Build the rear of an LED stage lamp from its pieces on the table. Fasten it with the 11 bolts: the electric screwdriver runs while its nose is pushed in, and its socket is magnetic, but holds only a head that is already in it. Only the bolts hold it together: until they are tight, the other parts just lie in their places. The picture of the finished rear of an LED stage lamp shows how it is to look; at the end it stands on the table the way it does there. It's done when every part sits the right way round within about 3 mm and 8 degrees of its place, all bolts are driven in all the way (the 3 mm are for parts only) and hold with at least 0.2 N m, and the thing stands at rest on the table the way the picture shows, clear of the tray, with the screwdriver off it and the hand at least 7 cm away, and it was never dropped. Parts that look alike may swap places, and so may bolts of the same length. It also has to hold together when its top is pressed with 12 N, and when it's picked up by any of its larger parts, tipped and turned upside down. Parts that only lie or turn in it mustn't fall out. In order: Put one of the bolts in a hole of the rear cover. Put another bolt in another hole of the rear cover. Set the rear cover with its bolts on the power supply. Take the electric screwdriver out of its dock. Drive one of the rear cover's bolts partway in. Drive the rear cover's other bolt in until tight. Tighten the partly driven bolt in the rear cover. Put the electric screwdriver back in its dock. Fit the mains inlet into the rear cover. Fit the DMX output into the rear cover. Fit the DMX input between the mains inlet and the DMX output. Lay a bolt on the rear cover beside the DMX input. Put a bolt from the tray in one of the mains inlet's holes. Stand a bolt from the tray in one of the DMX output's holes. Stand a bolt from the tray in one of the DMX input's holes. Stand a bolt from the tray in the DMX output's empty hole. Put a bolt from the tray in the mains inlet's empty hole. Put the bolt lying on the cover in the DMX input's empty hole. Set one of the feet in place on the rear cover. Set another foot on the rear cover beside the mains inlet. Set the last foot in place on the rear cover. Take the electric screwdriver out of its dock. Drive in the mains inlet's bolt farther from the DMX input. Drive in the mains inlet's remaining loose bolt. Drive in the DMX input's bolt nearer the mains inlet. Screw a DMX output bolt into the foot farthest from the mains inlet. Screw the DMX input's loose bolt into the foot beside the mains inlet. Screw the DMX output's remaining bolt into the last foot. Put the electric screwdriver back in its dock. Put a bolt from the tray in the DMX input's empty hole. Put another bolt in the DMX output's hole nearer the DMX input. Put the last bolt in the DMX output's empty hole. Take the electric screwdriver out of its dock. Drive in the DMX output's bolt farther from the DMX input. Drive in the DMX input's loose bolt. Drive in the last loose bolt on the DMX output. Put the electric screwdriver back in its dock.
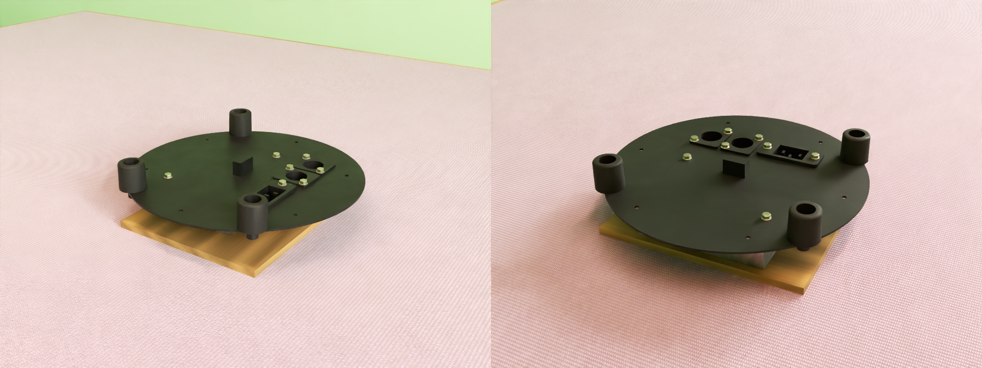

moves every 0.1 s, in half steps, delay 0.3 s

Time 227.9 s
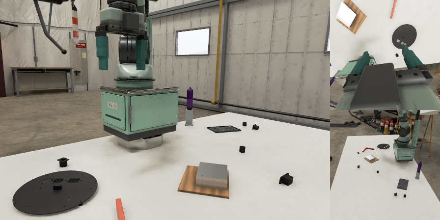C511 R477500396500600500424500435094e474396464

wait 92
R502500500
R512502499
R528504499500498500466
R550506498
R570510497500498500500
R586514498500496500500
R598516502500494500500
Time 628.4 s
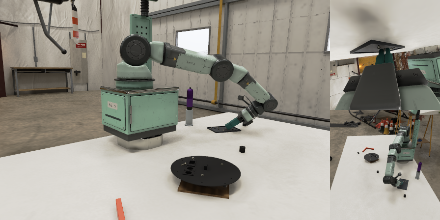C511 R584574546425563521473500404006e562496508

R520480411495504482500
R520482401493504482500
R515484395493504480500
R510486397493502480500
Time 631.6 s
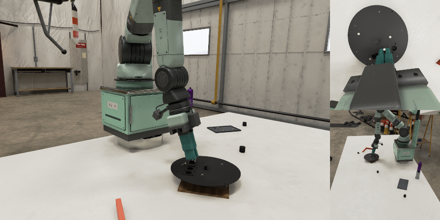C511 R520563407530594483452500412006e491427420

R498504500
hold
hold
R500500500
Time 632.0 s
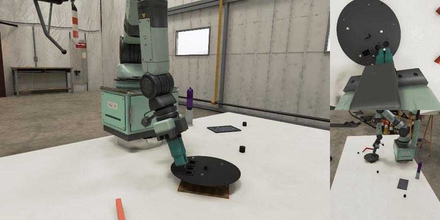C511 R516565406532593482452500413006e489429417

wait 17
R500504500
R502506500
R502508500
R500508500
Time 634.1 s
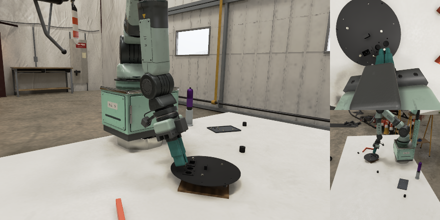C511 R516566406532593482452500413006e489430417

R500506500
R500506498
R500508498
R498508500
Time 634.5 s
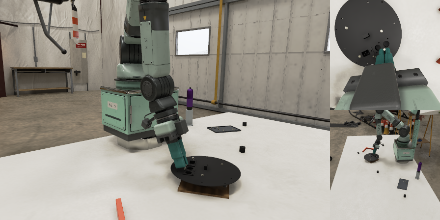C511 R516567406531593482452500413006e490431416

R498508502
R498508502
R500500500
hold
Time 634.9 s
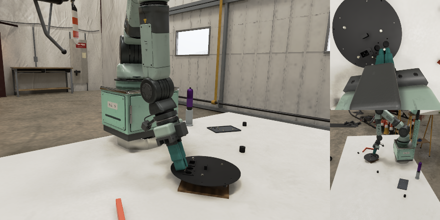C511 R516569406532593482452499413006e490433415

hold
hold
hold
hold
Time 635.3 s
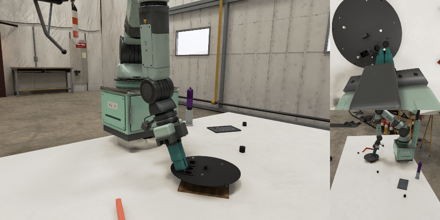C511 R516569406532593482452500413006e491433415

R500500500500500500514
R500500500500500500504
hold
hold
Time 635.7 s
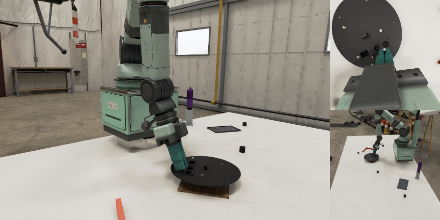C511 R516569406532593482452500413006e491433415

hold
hold
hold
hold
